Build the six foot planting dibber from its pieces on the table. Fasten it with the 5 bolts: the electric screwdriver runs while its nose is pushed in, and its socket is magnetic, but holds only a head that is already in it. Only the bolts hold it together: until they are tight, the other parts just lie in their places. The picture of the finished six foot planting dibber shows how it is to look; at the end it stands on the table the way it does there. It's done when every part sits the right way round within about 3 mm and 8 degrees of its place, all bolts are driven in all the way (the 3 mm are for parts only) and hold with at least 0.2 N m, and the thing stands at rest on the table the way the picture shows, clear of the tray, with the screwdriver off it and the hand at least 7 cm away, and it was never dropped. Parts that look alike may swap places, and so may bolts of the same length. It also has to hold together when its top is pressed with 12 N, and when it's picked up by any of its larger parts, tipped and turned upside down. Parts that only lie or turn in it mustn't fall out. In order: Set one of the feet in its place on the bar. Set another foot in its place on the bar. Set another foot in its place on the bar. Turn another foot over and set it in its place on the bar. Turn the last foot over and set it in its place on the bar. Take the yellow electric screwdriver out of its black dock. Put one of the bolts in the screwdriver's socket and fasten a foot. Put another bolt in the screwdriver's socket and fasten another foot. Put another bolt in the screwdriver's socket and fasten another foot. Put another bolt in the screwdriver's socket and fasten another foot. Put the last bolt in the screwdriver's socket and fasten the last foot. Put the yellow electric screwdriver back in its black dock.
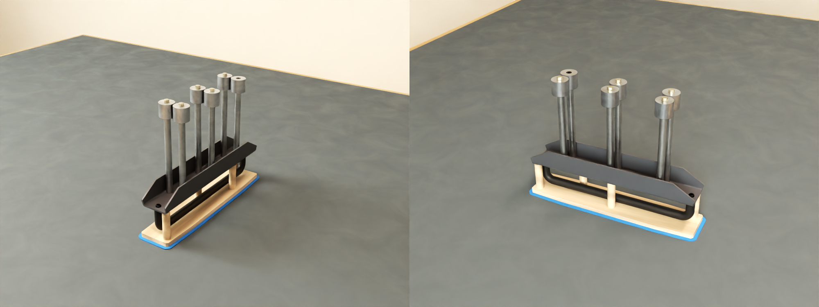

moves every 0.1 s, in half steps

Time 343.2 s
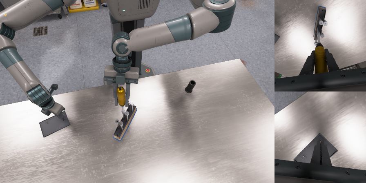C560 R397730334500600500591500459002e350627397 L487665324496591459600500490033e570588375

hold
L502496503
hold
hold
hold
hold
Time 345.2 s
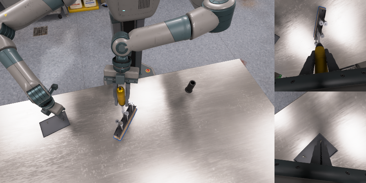C560 R397730334500600500591500459002e350628397 L486665324497591459599499490033e569588375

L503498501
hold
L504498502
hold
L505498504
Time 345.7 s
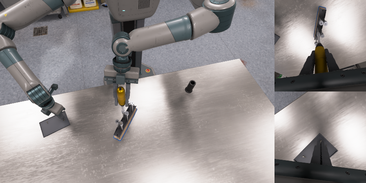C560 R397730334500600500591500459002e350628397 L487665324496591459599500490033e570588375

L503498505
hold
L500498504
L499498503
hold
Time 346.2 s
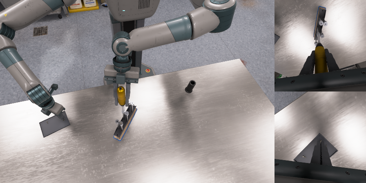C560 R397730334500600500591500459002e350628397 L487665324496591459600499490033e570588375

L501498502
hold
hold
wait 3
Le499512498
hold
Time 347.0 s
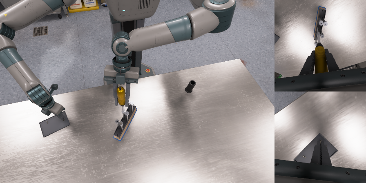C560 R397730334500600500591500459002e350628397 L487665324496591459599499490033e570588375

L503498501
L503498498
hold
hold
L502498503
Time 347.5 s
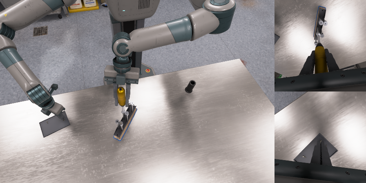C560 R397730334500600500591500459002e350628397 L487665323496591459599500490033e570589374

hold
L500498504
L499498505
hold
hold
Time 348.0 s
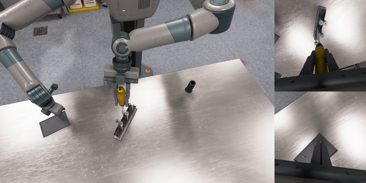C560 R397730334500600500591500459002e350628397 L487665324497591459600499490033e570589374

L498498504
hold
L498498501
hold
L502498499
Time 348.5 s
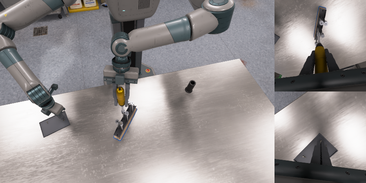C560 R397730334500600500591500459002e350628397 L486665324497591459600499490033e569589374

L502498499
hold
hold
L504498500
hold
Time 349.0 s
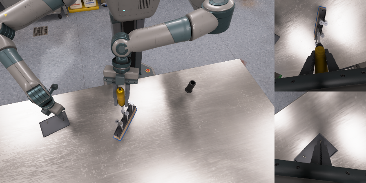C560 R397730334500600500591500459002e350628397 L486665323496591459599500490033e569589374

hold
L504498502
hold
L503498505
hold
hold
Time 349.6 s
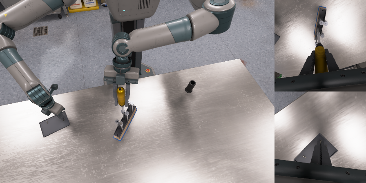C560 R397730334500600500591500459002e350628397 L486665324496591459599500490033e570589374

hold
L501498502
hold
hold
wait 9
L501500502
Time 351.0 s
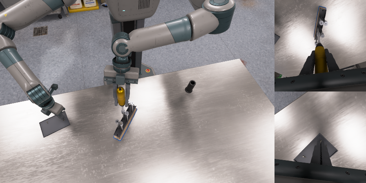C560 R397730334500600500591500459002e350628397 L486665324496591459600500490033e570589374

L501504502
L501506502
L503508501
hold
L503506501
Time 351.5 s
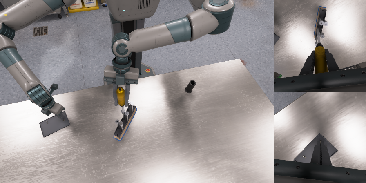C560 R397730334500600500591500459002e350628397 L486666324496591459599500490033e570590374

L503506501
hold
L501508502
hold
hold
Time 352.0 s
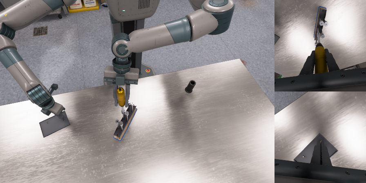C560 R397730334500600500591500459002e351628397 L486666324496591459600500490033e570590374

hold
L503506501
hold
L503508501
hold
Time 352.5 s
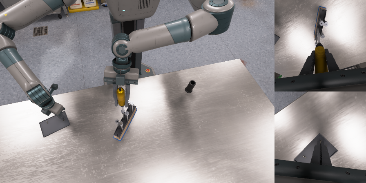C560 R397730334500600500591500459002e351628397 L486667324496591459600500490033e570590374

hold
hold
hold
hold
L503508501
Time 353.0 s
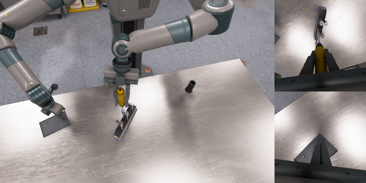C560 R397730334500600500591500459002e351628397 L486667324496591459600500490033e570590374

hold
hold
hold
hold
hold
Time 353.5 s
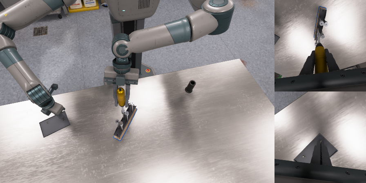C560 R397730334500600500591500459002e351628397 L486667324496591459599500490033e570590374

L503508501
hold
hold
hold
hold
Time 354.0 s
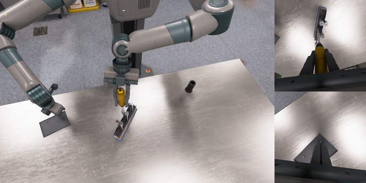C560 R397730334500600500591500459002e351628397 L486667324496591459600500490033e570590374

L503508501
hold
hold
hold
hold
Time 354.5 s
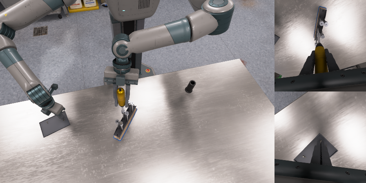C560 R397730334500600500591500459002e351628397 L486667324496591459599500490033e570590374

hold
L503508501
hold
hold
hold
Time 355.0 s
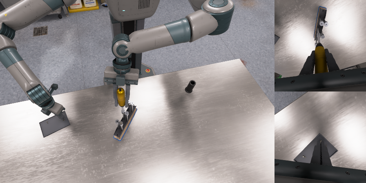C560 R397730334500600500591500459002e351628397 L486667324496591459600500490033e570590374

hold
hold
L503508501
hold
hold
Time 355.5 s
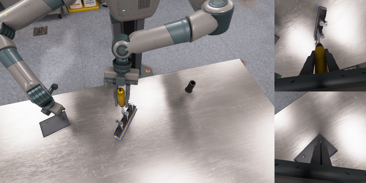C560 R397730334500600500591500459002e351628397 L486668324496591459600500490033e570591374

hold
hold
hold
hold
L502508499
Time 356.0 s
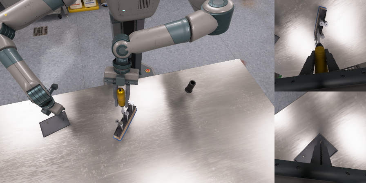C560 R397730334500600500591500459002e351628397 L486668324496591459600500490033e570591374

hold
hold
hold
hold
hold
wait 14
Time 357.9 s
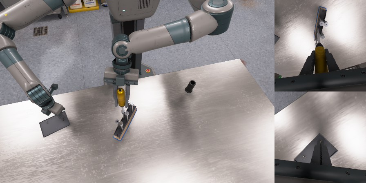C560 R397730334500600500591500459002e351628397 L486668324496591459600500490033e569591374

hold
hold
hold
hold
hold
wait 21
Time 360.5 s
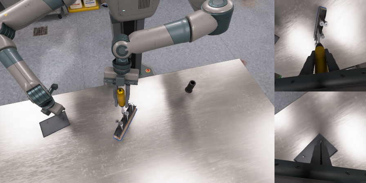C560 R397730334500600500591500459002e351628397 L486668324496591459600500490033e569591374

hold
hold
hold
hold
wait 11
R503488501499502498500 L503504501
